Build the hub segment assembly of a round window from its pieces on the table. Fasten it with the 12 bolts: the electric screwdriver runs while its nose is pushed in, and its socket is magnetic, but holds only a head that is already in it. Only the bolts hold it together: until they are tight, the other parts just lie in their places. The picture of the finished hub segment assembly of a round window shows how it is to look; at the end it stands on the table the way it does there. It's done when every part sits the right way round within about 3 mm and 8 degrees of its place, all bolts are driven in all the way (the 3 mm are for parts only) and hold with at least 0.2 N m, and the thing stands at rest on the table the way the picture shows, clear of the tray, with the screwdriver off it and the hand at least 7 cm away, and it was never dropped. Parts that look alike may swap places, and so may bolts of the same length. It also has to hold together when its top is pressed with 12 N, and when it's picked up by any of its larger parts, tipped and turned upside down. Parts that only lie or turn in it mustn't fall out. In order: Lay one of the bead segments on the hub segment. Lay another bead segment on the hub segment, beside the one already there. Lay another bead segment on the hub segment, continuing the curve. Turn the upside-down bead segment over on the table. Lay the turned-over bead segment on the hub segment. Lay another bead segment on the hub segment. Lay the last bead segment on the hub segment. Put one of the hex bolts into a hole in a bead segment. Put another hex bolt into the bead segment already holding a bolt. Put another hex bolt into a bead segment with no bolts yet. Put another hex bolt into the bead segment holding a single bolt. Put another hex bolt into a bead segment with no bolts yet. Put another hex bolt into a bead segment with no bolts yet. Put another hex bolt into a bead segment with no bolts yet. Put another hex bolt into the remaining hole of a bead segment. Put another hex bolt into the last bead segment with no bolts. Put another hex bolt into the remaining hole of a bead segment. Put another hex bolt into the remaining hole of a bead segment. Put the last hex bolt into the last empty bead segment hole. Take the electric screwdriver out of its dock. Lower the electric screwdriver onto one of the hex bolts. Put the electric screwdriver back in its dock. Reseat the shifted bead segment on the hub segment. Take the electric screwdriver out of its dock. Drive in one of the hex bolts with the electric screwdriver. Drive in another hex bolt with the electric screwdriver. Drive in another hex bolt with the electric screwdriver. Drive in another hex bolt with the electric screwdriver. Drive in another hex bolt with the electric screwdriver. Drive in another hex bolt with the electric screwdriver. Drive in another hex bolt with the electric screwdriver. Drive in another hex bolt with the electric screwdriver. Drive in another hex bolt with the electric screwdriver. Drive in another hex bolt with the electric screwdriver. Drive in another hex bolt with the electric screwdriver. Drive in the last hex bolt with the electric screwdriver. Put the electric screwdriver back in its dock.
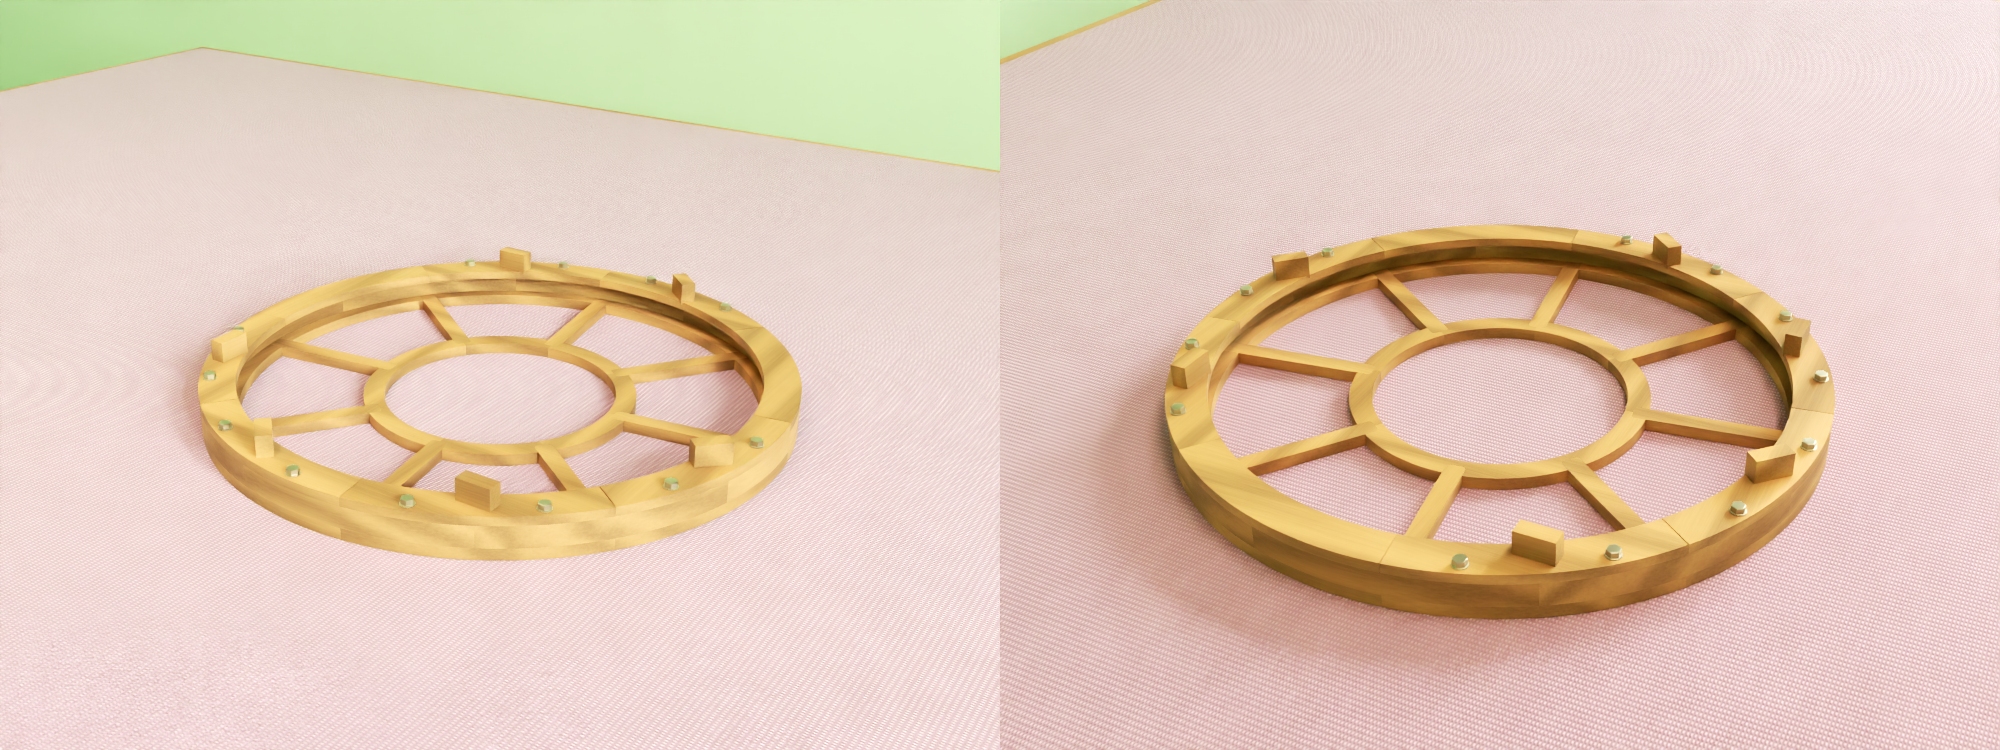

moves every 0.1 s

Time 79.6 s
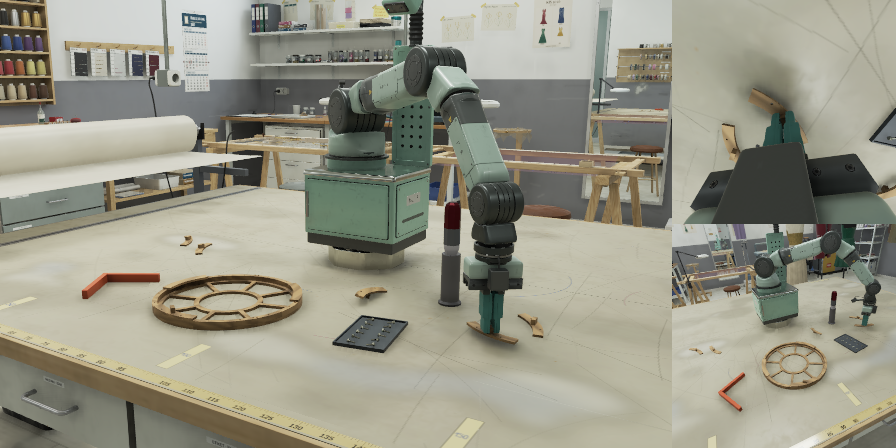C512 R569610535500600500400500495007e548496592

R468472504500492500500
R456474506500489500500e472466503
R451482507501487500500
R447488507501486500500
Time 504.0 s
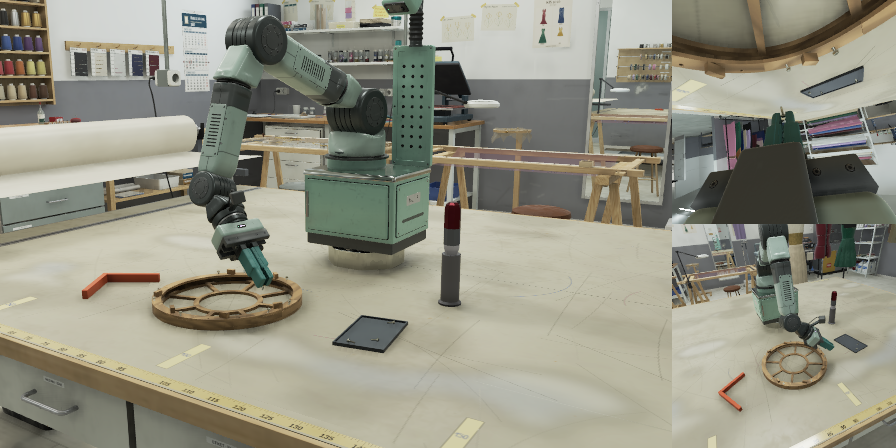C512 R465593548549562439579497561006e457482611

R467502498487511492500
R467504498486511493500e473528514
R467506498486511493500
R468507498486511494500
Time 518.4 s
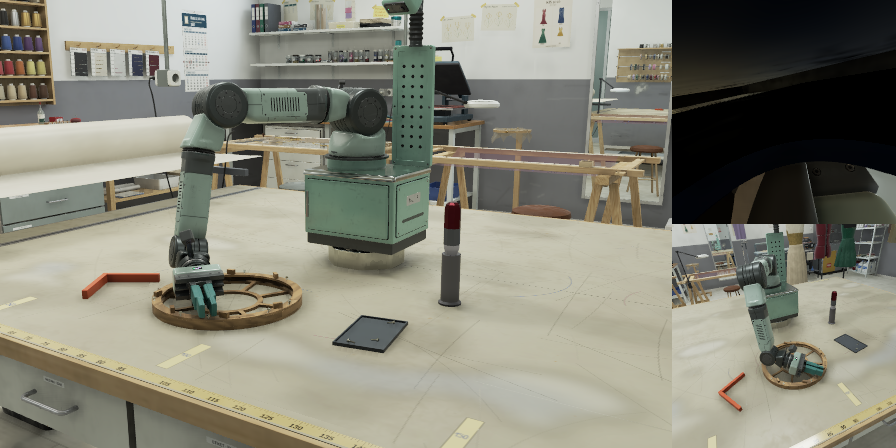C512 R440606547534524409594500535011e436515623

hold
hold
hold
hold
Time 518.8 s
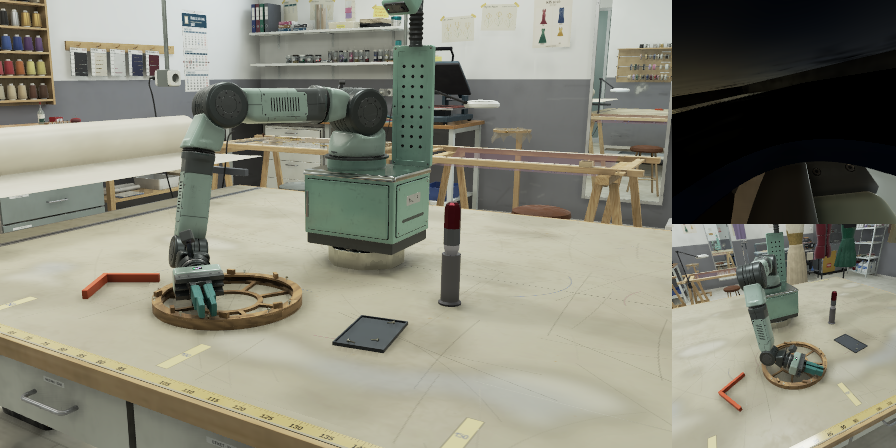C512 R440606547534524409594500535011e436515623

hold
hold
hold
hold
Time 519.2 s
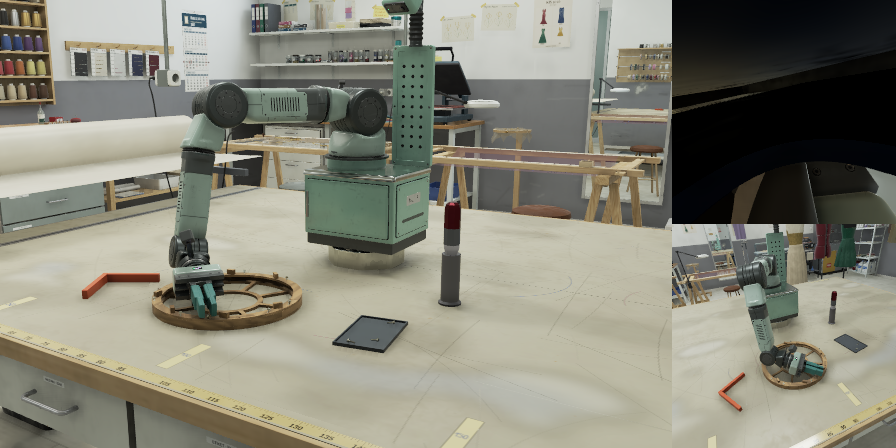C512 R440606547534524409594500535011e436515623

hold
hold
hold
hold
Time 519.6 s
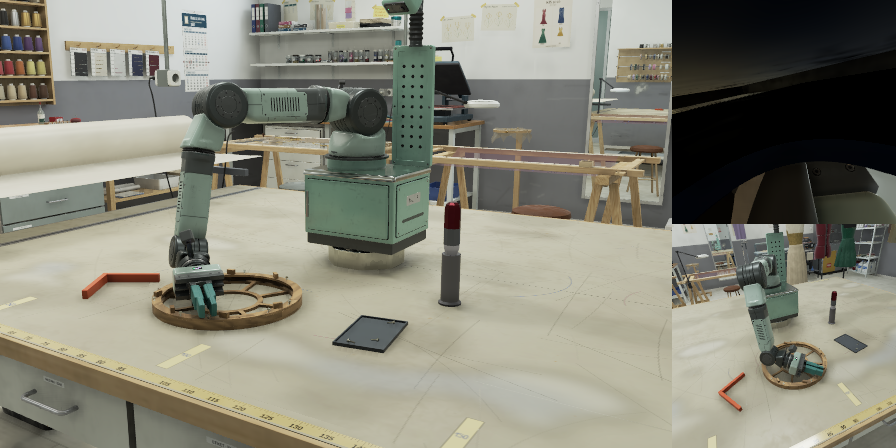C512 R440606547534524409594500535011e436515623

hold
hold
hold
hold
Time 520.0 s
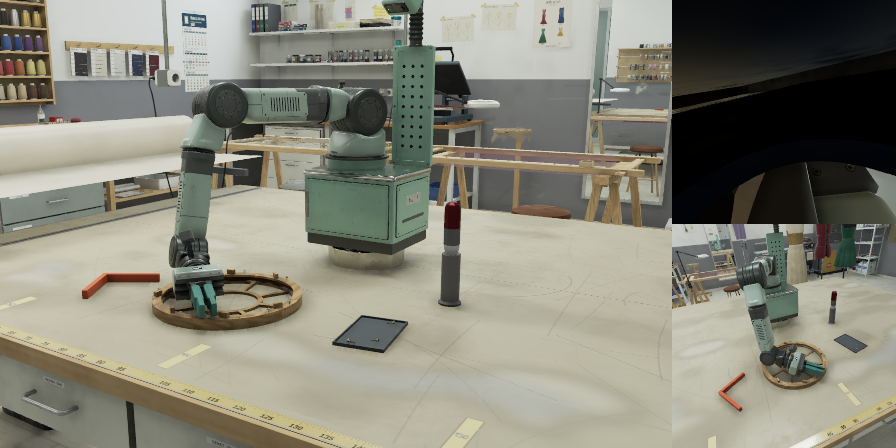C512 R440606547534524409594500535011e436515623

hold
hold
hold
hold
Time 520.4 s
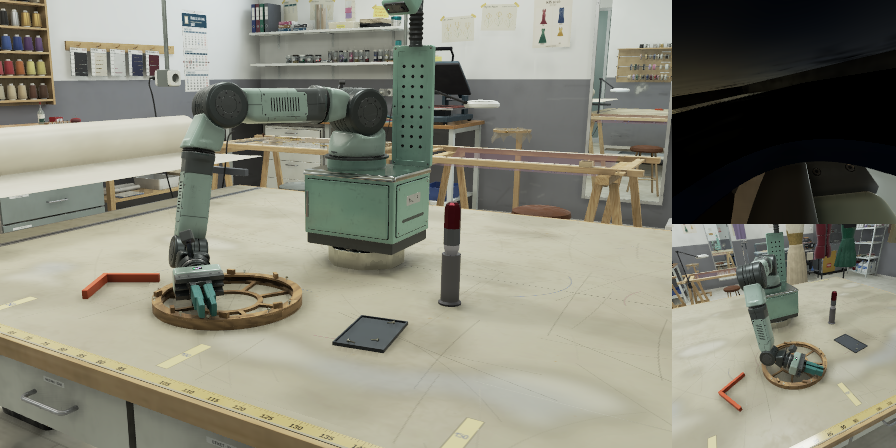C512 R440606547534524409594500535011e436515623

hold
hold
hold
hold
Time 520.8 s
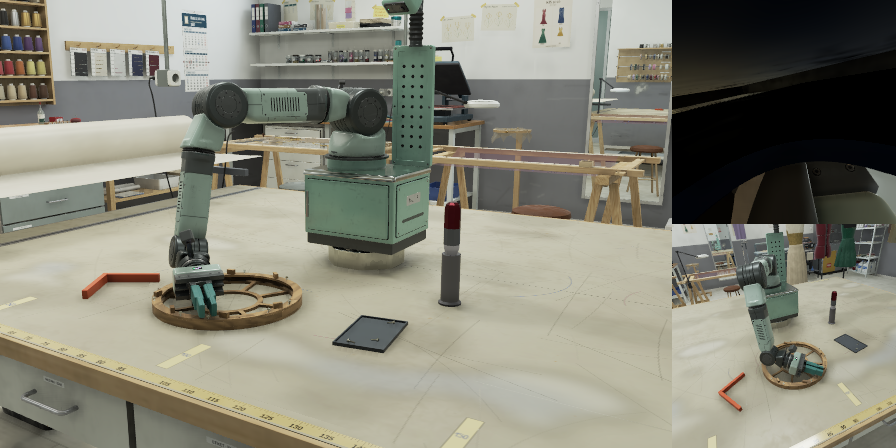C512 R440606547534524409594500535011e436515623

hold
hold
hold
hold
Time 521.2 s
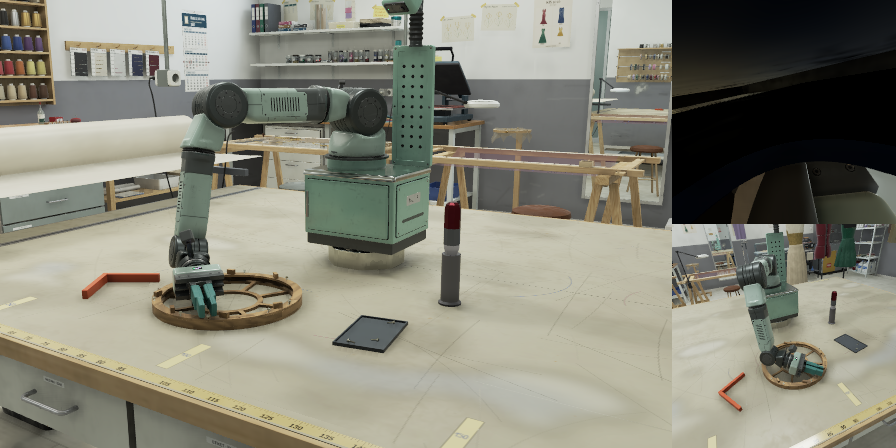C512 R440606547534524409594500535011e436515623

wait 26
R501496500
R503488500501499500500
R509480499504498502500
R521479496509495504500
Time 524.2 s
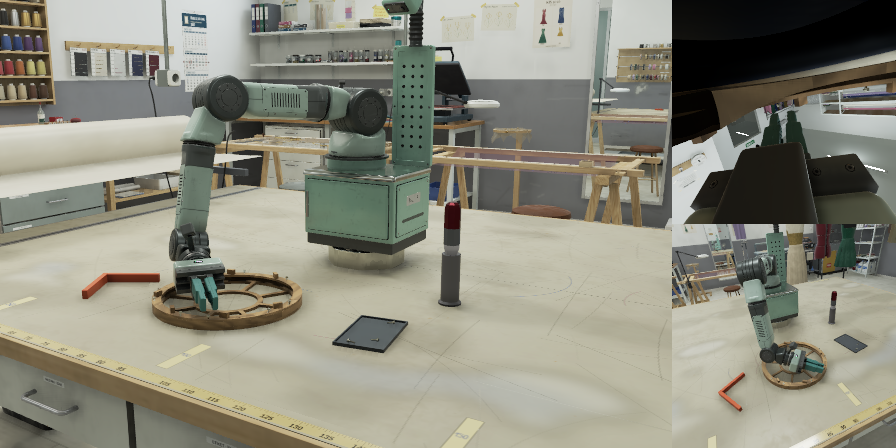C512 R441602546535526410593500536011e437510622

R530481493513492506504
R533487492515491507500
R534491491516491507500
R535496491515491508500
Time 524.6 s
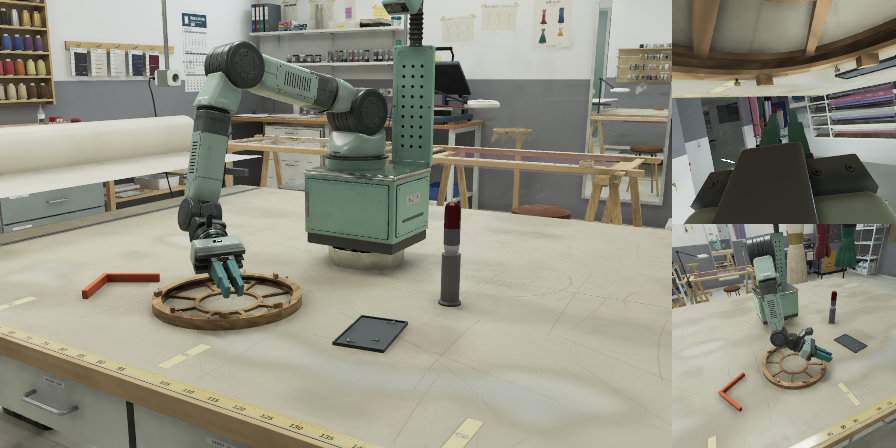C512 R455596543541547422588500547015e448492615

R535498492514491509500
R536498493514491509500
R534499493514491509500e541479479
R536500491514490510500
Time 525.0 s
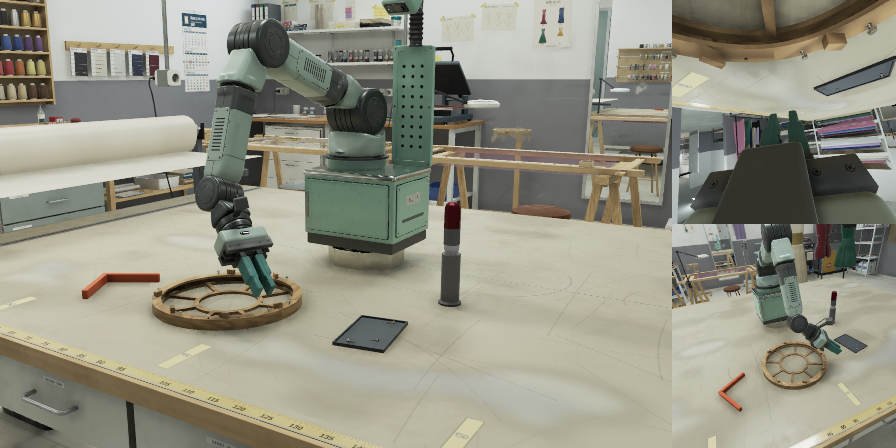C512 R469595540543566439581501558015e462482606

R535501491514491511504
R534501492513491511500
R537500492513491511500
R536502493513491512500
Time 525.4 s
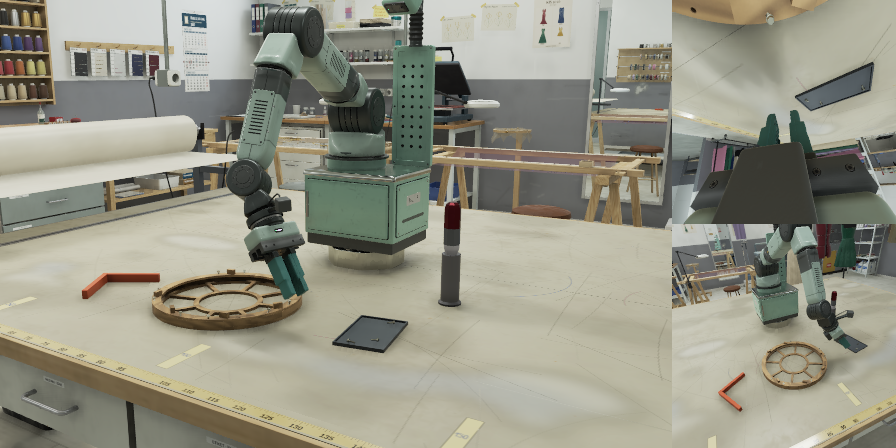C512 R484595536538583459573500569019e481477598

R535503493512491512500
R535504492511491512500
R536506492511491513500
R534507494511491513500
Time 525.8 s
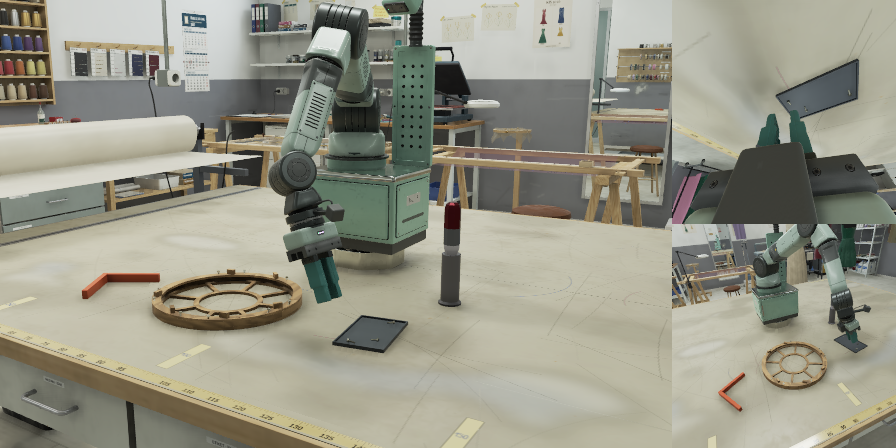C512 R499597533527594478563500578019e505478592

R533509495510491514503
R534511495509491514500
R533515495509491513500
R529521495508493512496
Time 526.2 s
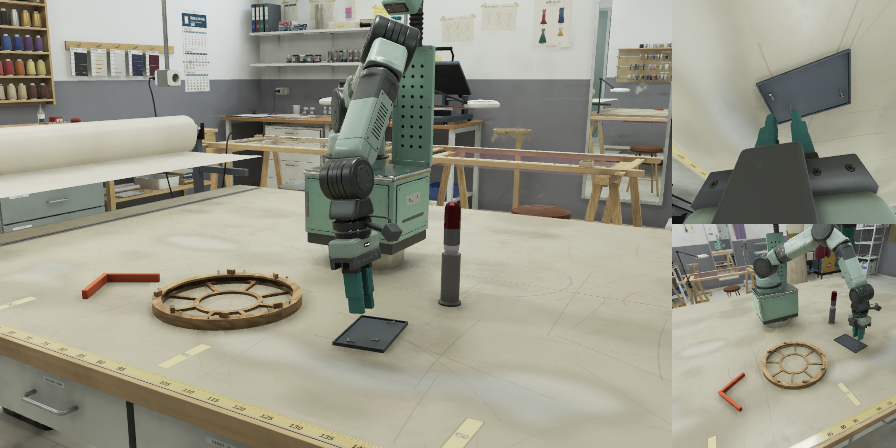C512 R513601531510599494552500585022e529486589

R522525496505495510500
R514523497503496506500
R505516498
R501508499
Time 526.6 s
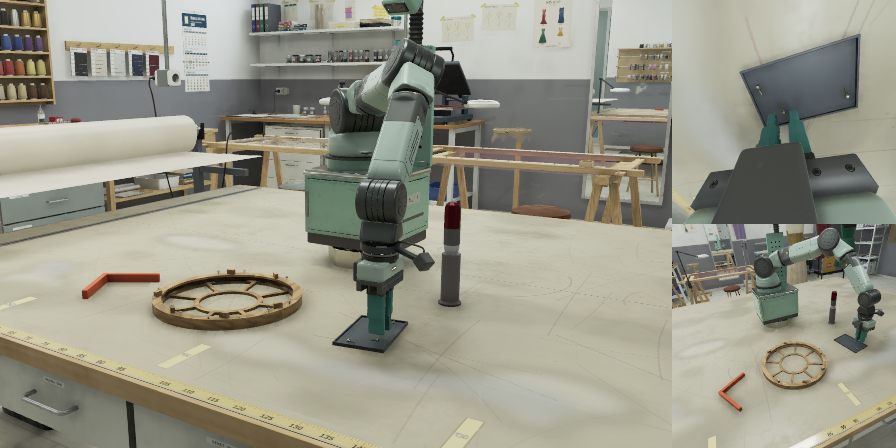C512 R519610530500600500547500588017e538497587

hold
R500500500
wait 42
R500500500500500500494
R500502500
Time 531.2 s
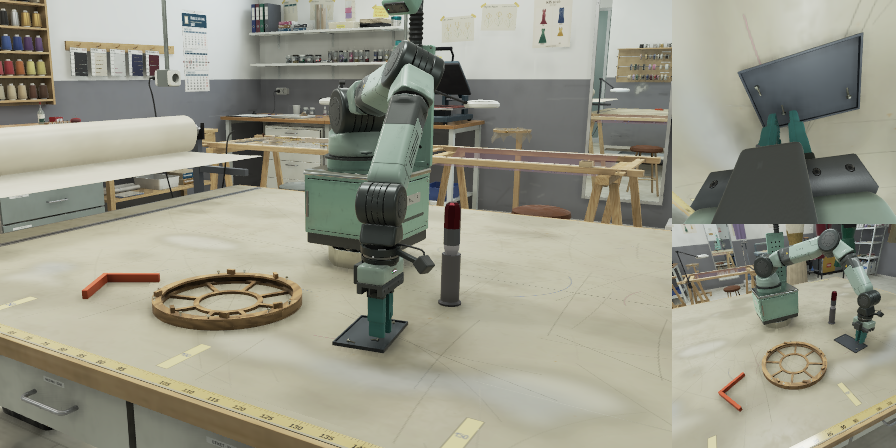C512 R519611529500600500547500588017e537497587

R500503500
R500505501500501500500
R500505501
R500505500
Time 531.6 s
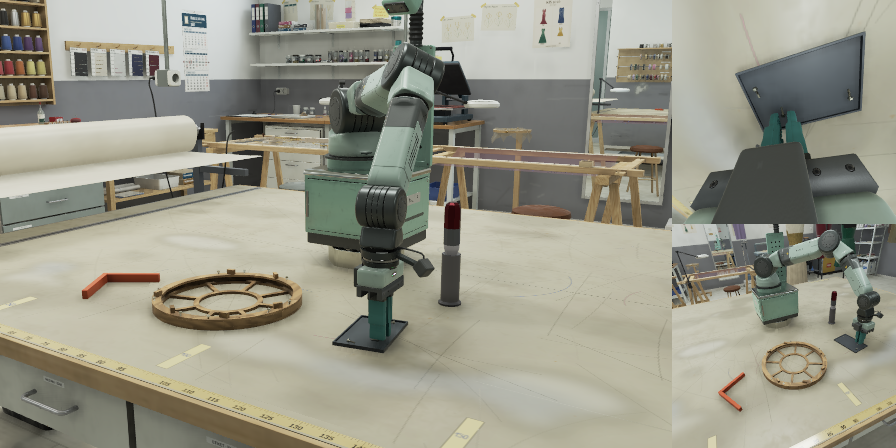C512 R519613530500600500548500588011e537499587

R500504500
R500504500
R500503500
R499502500
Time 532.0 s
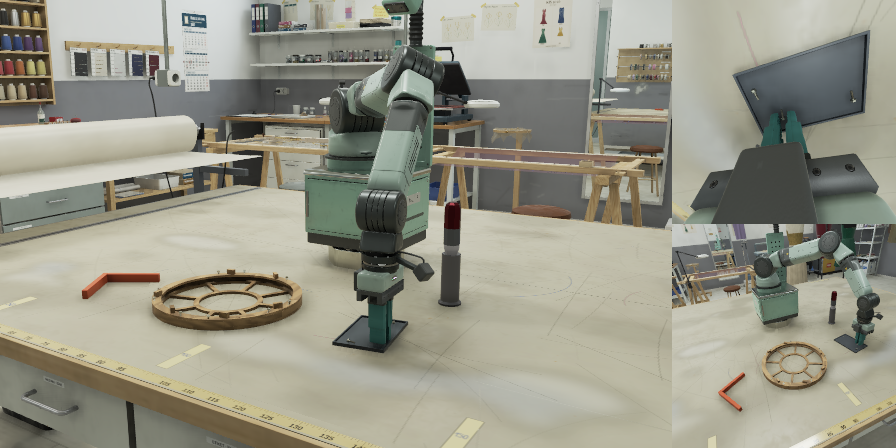C512 R519614530500600500548500588011e537500587

R499502500
R500502500
hold
hold
R500501500500500500489
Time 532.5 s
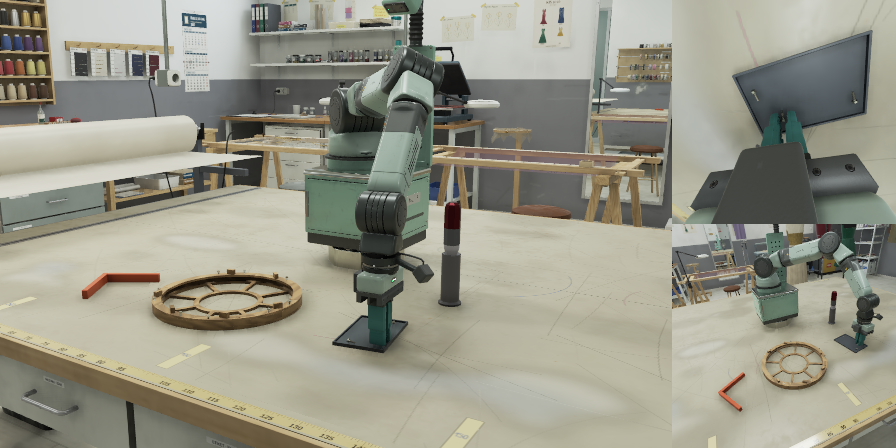C512 R519615530500600500548500588011e537500586

hold
hold
hold
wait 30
R500494500
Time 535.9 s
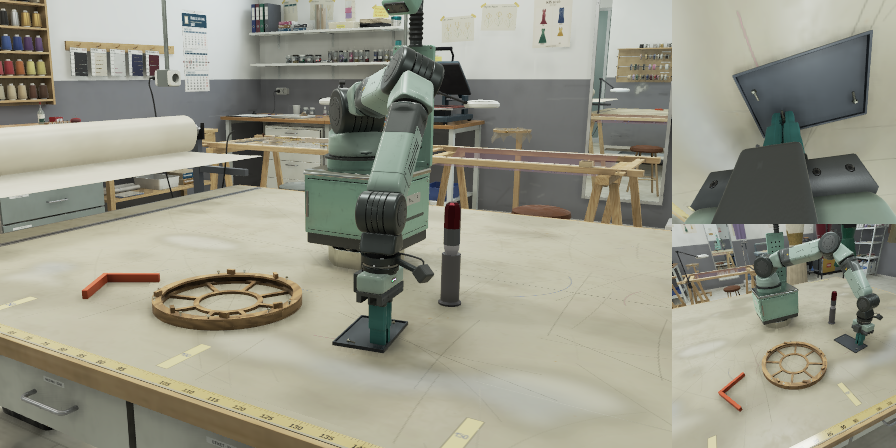C512 R519615530500600500548500588006e537500586

R499485500499501499500
R493474501497503496500
R484469503496506492500
R477470505494509489500e467464506
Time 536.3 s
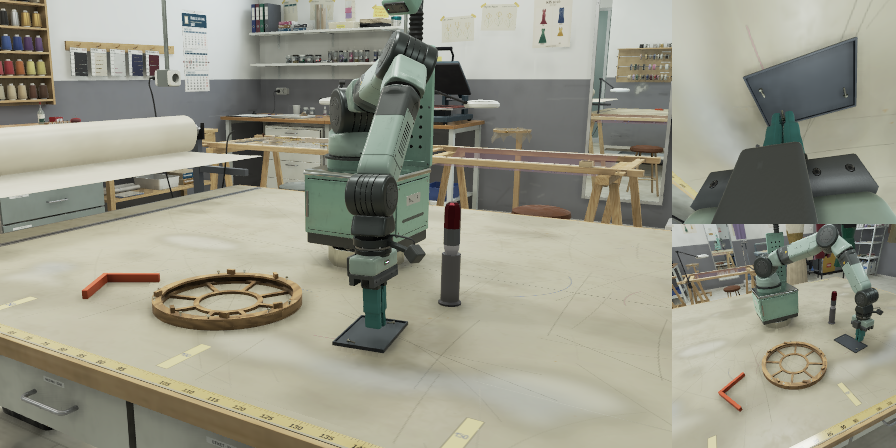C512 R516606530506600496552500586006e533491588

R474477506492510487500
R474485506491510487500
R473488505491510488500
R474491505490511488500
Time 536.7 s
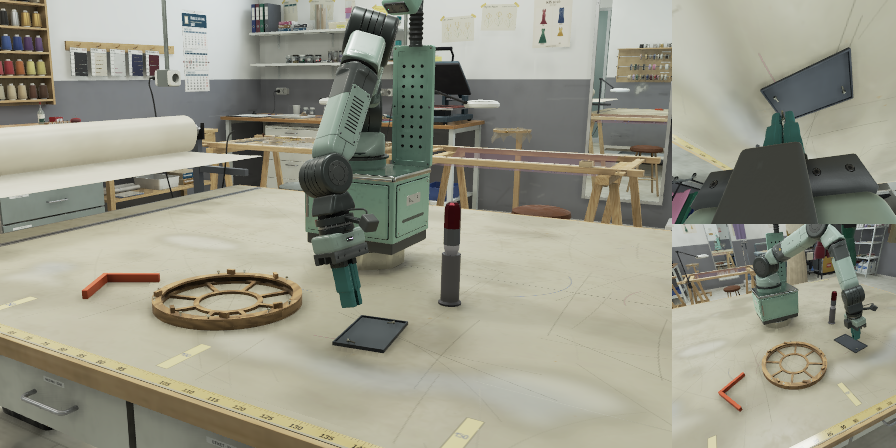C512 R505598533521596482564500577006e514479591

R474492506490511488500
R473494507489510488500
R473495506489510489500
R473497507488510490500
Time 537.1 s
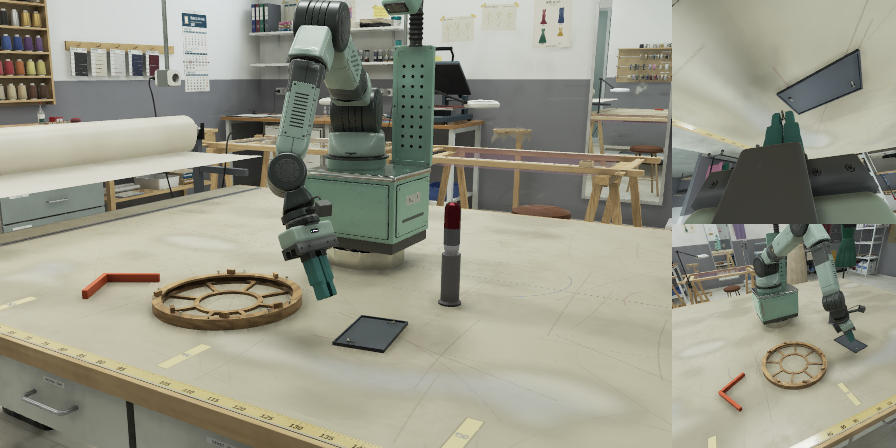C512 R494596535533587464575500567006e490475596

R474497507488510490500e449503518
R473498508488511490500
R474498508487510491500
R474499508487510492500
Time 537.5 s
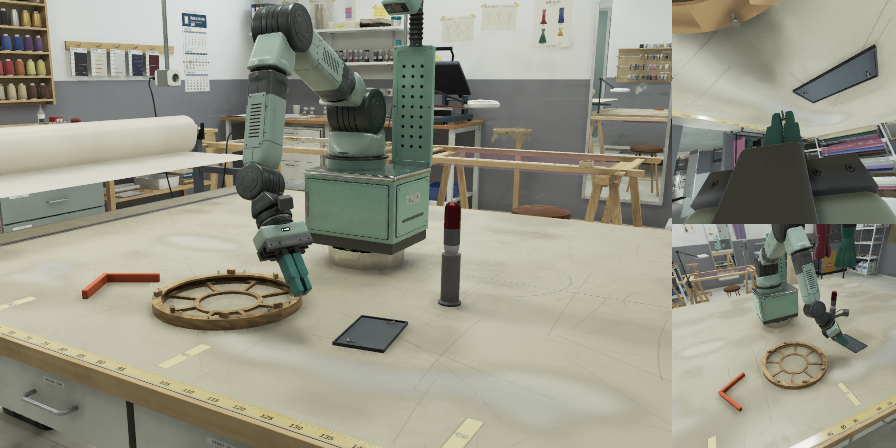C512 R484595538537574444584500555006e471477604

R473499508486510492500
R473500508486511492500
R474500508486510493500
R474502508486510494500
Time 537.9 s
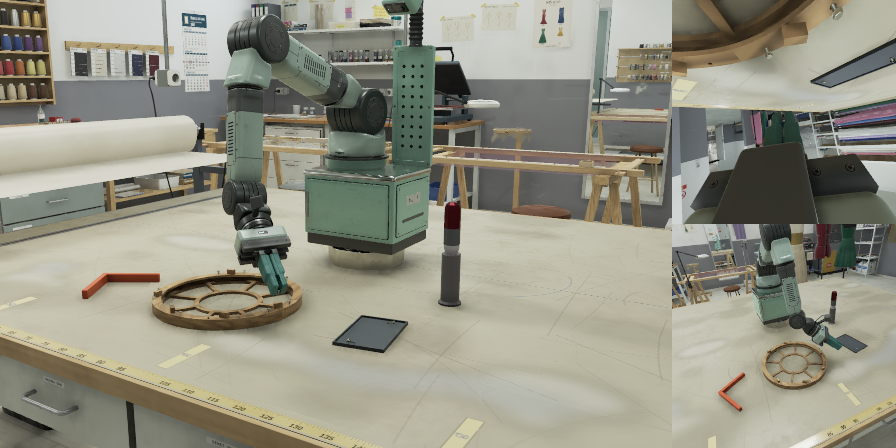C512 R472594542534557426591499541006e458483609

R473503508485511495500
R473506508485511495500
R473508508485511495500
R475511508486510496500
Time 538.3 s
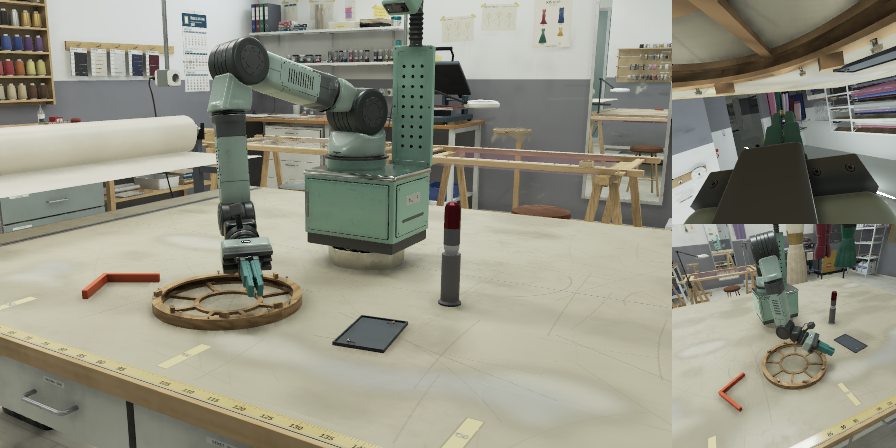C512 R461596545525538411596500527006e447494614

R478514508487509497500
R484516506490506498500
R491516503494504499500
R497511501
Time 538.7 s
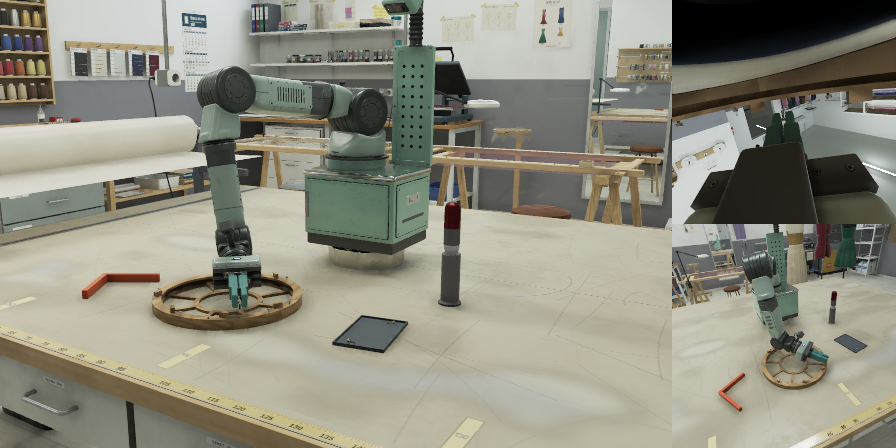C512 R454603548517524404598500518006e441508618

hold
R500501500
hold
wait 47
R500502500
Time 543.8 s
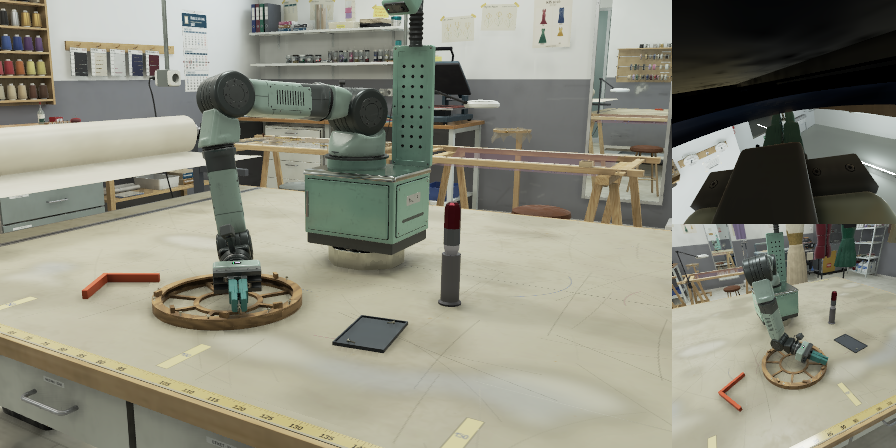C512 R454604548517524404599500517006e440510618

R500503500
R500503500
R499502500499501500500
R500502500
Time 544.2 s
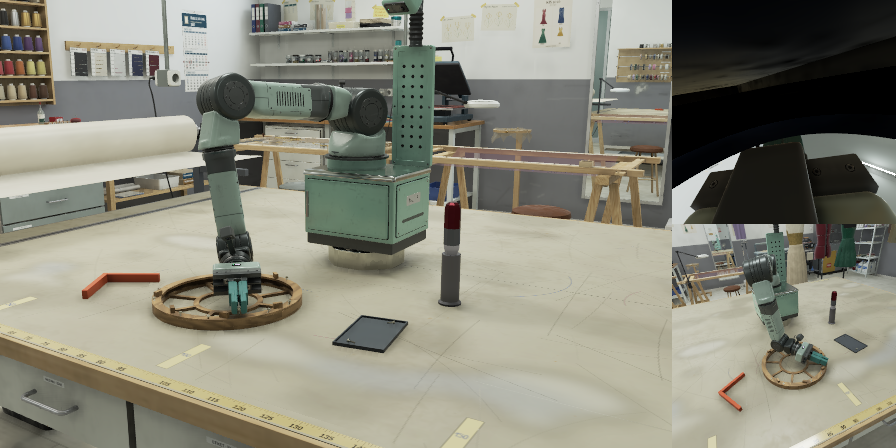C512 R454605548516523404599500517006e440511618

R500502500500500500500
hold
hold
hold
R500501500
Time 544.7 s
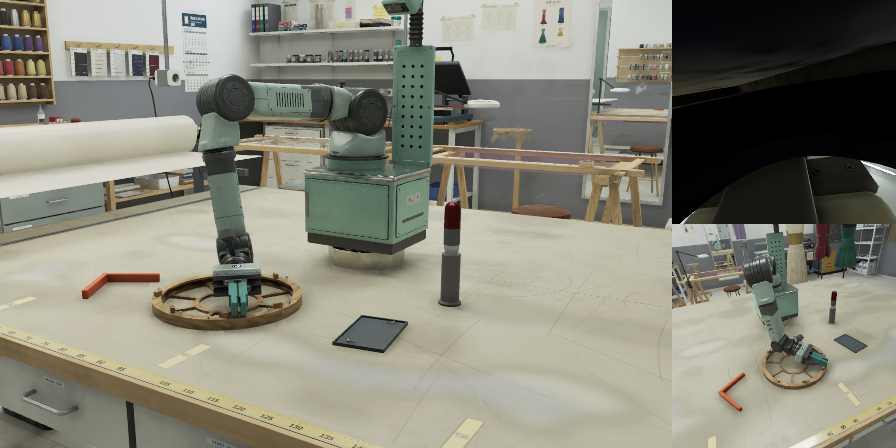C512 R454606548516523404599500517006e440512618

hold
hold
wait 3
R500501500
hold
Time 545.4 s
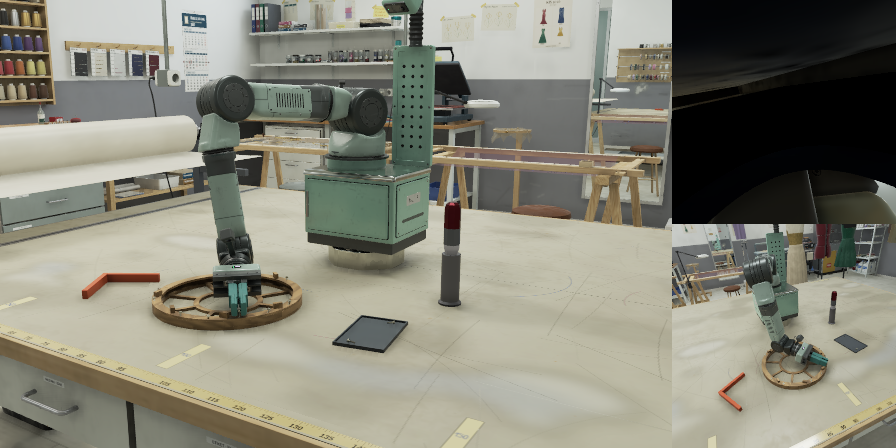C512 R454606548516523404599500517006e440512618

hold
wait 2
R500501500
hold
hold
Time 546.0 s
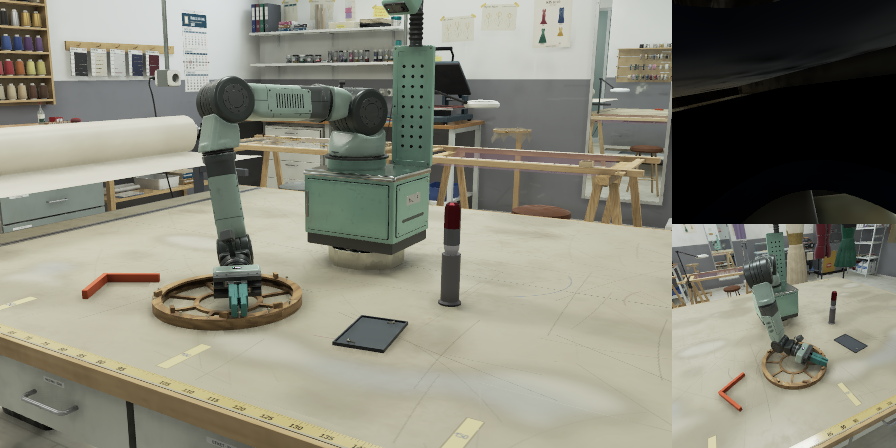C512 R454606548516523404599500517006e440512618

hold
hold
R500500500
hold
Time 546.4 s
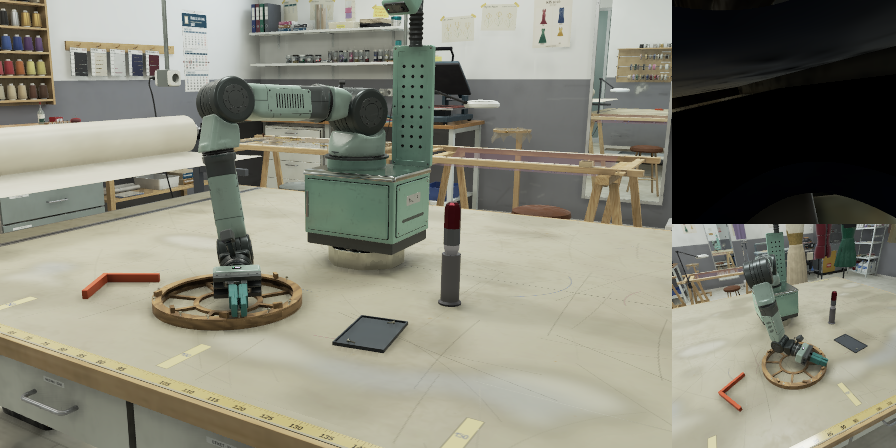C512 R454606548516523404599500517006e440512617

hold
hold
hold
hold
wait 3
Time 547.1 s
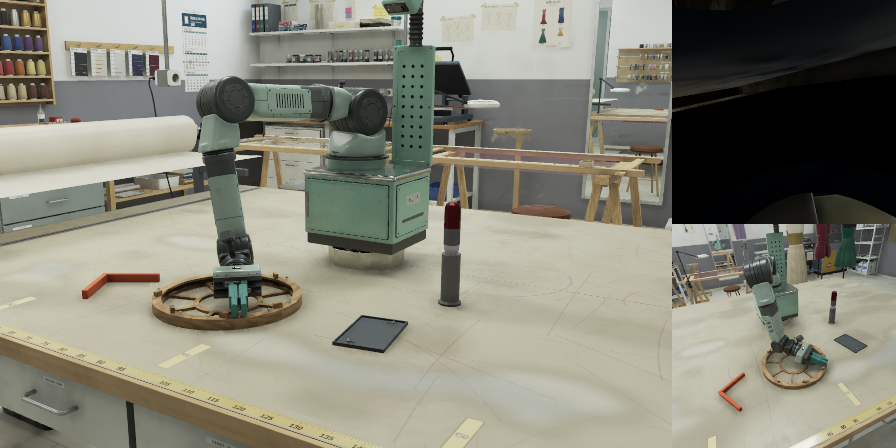C512 R454606548516523404599500517006e440512617

hold
hold
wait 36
R500501500
R500501500500500500514
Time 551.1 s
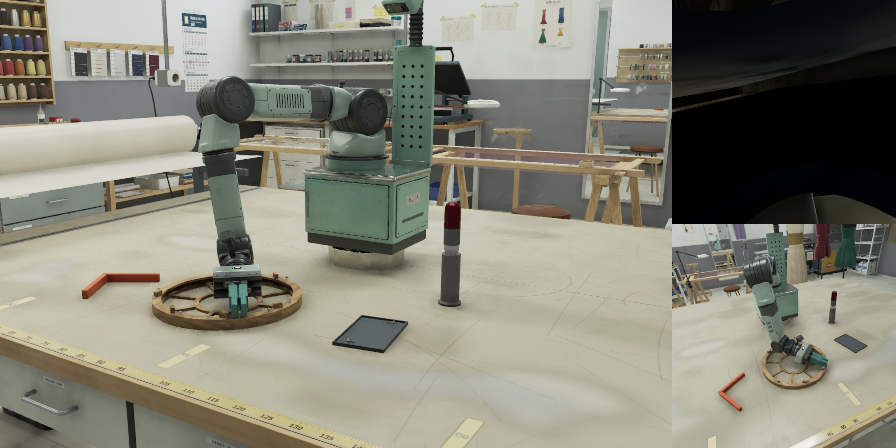C512 R454607548516523404599500517006e440513617

R500501500500500500505
hold
hold
hold
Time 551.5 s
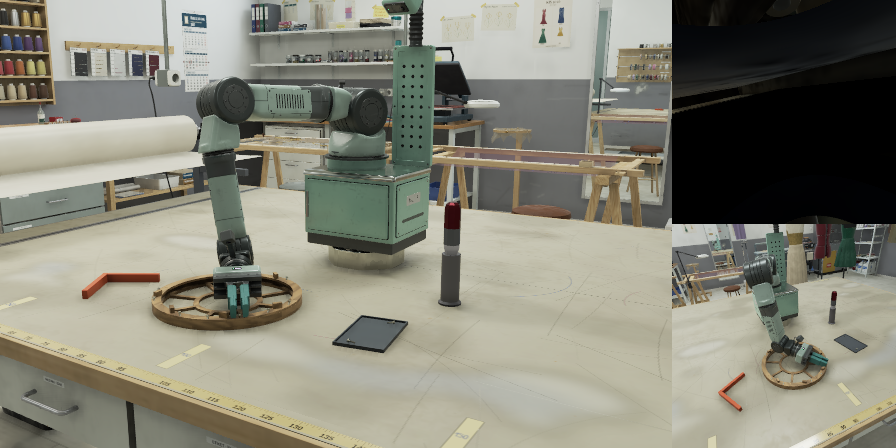C512 R454607548516523404599500517011e440513617

hold
hold
hold
hold
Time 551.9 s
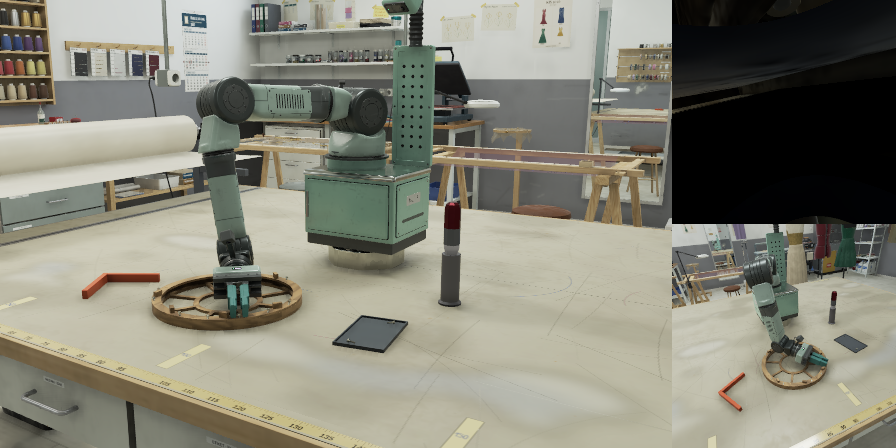C512 R454607548516523404599500517011e440513617

hold
hold
hold
hold
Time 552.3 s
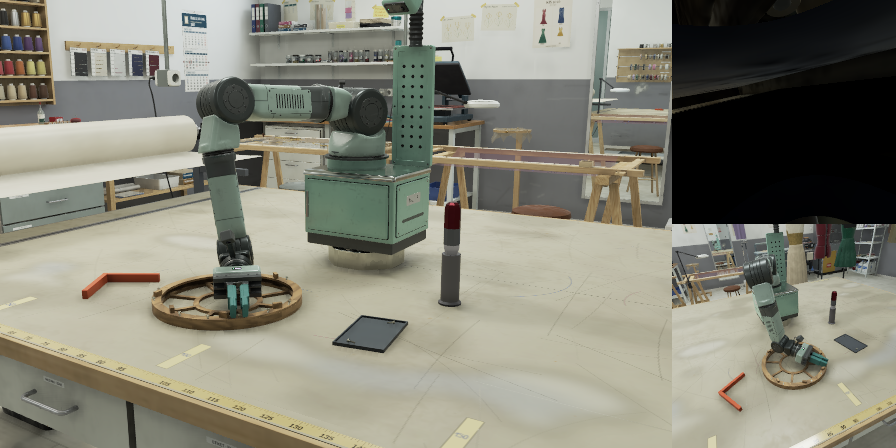C512 R454607548516523404599500517011e440513617

hold
hold
hold
hold
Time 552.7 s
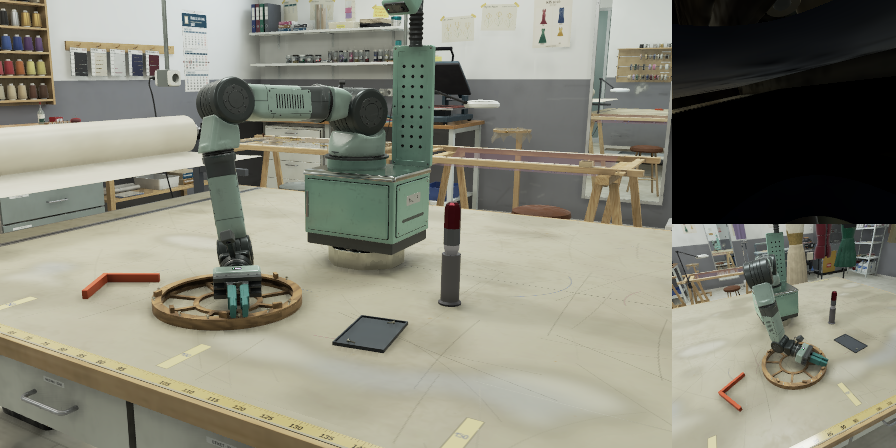C512 R454607548516523404599500517011e440513617

hold
hold
hold
hold
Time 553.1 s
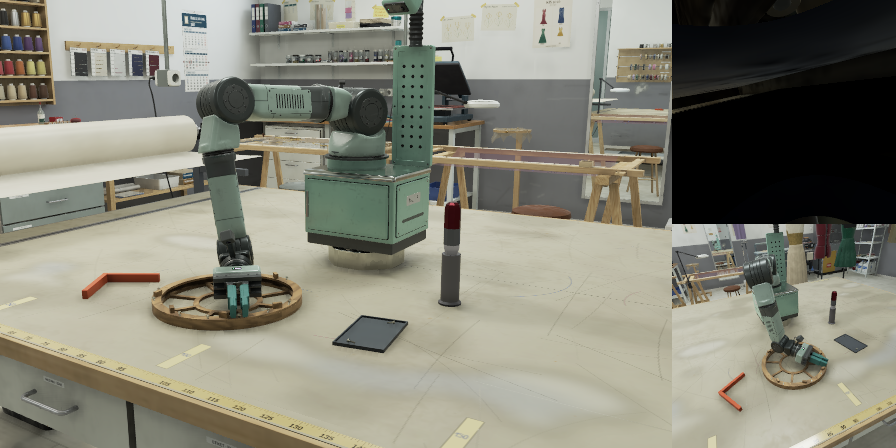C512 R454607548516523404599500517011e440513617

hold
hold
hold
hold
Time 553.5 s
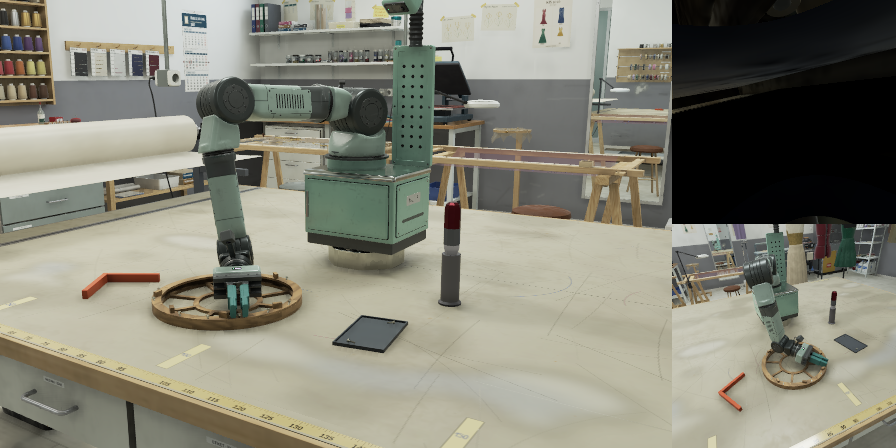C512 R454607548516523404599500517011e440513617

hold
hold
hold
hold
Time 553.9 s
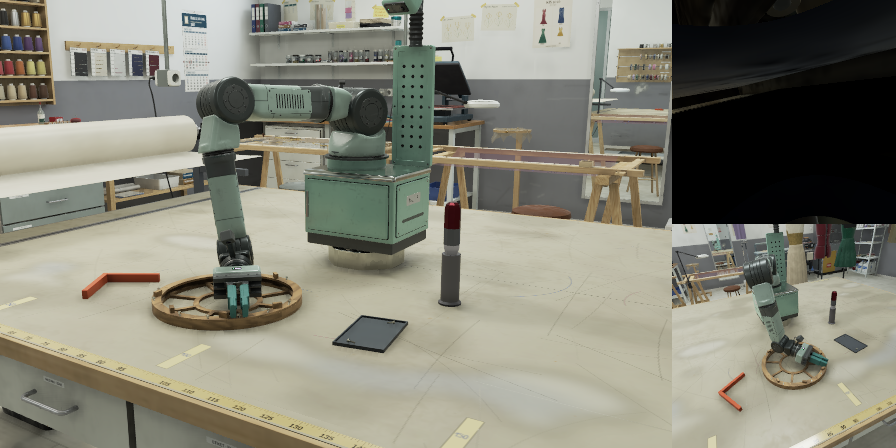C512 R454607548516523404599500517011e440513617

hold
hold
hold
hold
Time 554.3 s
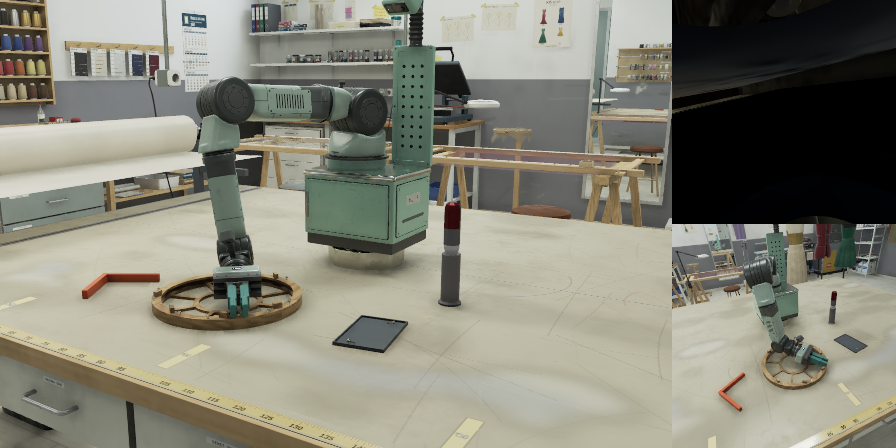C512 R454607548516523404599500517011e440513617

hold
hold
hold
hold
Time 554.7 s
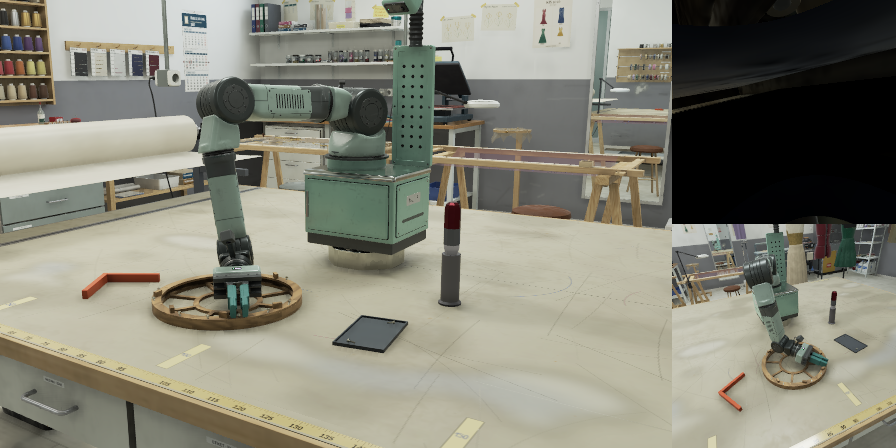C512 R454607548516523404599500517011e440513617

hold
hold
R501496500
R503487500502499500500
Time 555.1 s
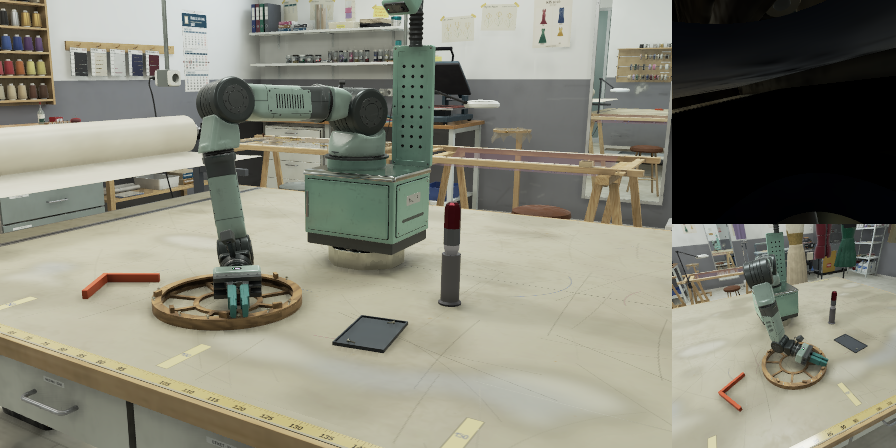C512 R454606548516523404599500517011e440512617

R508479500505496501500
R516478499508491502500
R523482499511488503504
R527487500513487503500
